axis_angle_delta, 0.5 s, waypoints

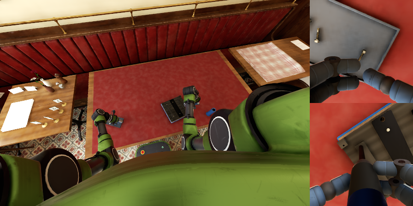R 402 -404 903, 0 1 -100, 26 97 1, 18, tips 0 -17 126, 12 21 130, -12 16 129. L 424 264 791, 0 0 -100, -20 -98 0, 3, tips 0 11 129, 12 -10 131, -12 -9 131. Base. Camera 91 -12 1738, 43 -10 -89, -23 -97 0

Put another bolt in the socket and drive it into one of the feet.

right position: -0.1 0.1 -1.1; rotation: 0.97 0.22 -0.09 0.3; gripper: 0.3; thumb: 0.0 1.6 -1.0; index: 0.0 -1.8 -0.8; middle: 0.0 -1.2 -0.6
left position: -0.7 -0.1 0.9; rotation: -0.01 0.01 1.00 15.1; gripper: 0.3; thumb: 0.0 0.0 0.0; index: 0.0 0.0 0.0; middle: 0.0 0.0 0.0
base: 0.0 0.0 0.0
